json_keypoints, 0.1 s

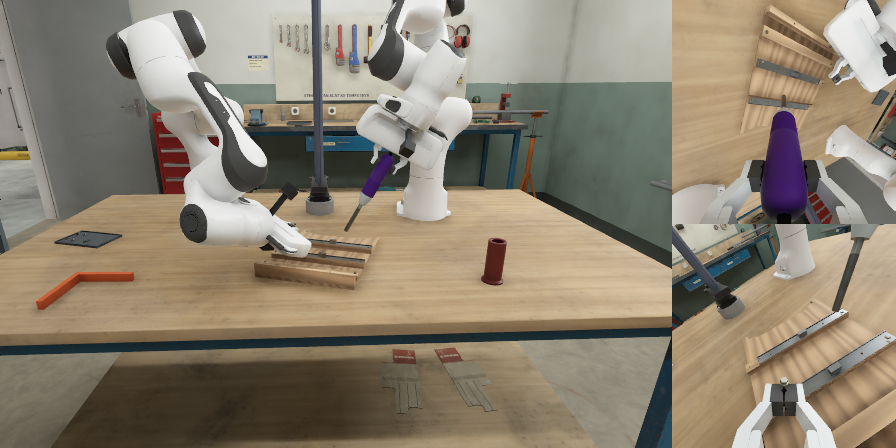R 453 -70 861, -76 56 -33, 64 69 -32, 2. L 430 157 1010, -8 -47 -88, 3 -88 47, 33. Camera 1343 5 1186, -94 4 -33, 4 100 0
{"right": {"points": [544.5, -136.3, 900.5, 445.8, -77.1, 864.8, 459.7, -62.1, 857.9]}, "left": {"points": [439.6, 212.9, 1116.0, 430.7, 133.3, 1022.8, 429.1, 180.3, 998.0]}}

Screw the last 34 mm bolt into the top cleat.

{"right": {"points": [544.3, -136.4, 900.8, 446.2, -76.5, 864.8, 459.1, -62.6, 858.4]}, "left": {"points": [441.6, 166.2, 1139.7, 435.6, 102.7, 1037.6, 435.4, 120.6, 1028.4]}}
